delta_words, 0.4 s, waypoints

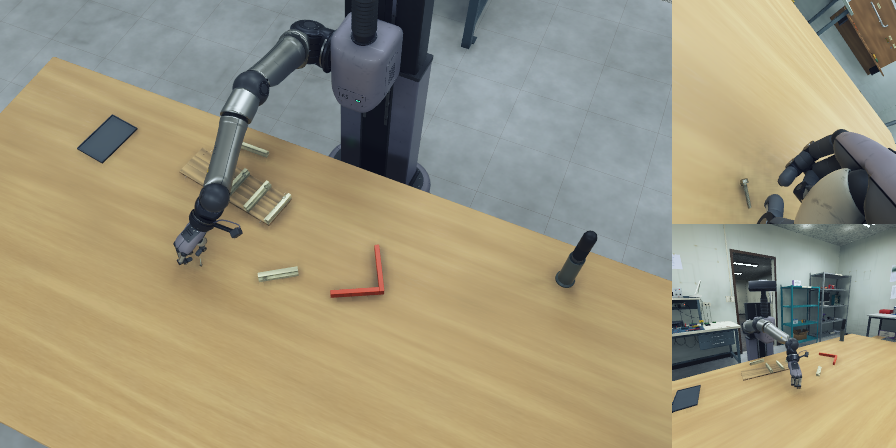R -373 1533 864, -4 100 6, -77 0 -64, 3, tips 15 28 91, 15 51 91, 6 36 63, -9 34 56. Base. Camera 1552, -1 85 53, 100 1 0

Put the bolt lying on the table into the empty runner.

R right 13 down 14 near 3 cw 6 open 1t500499500i500500500m500500500r500500500 B500500500
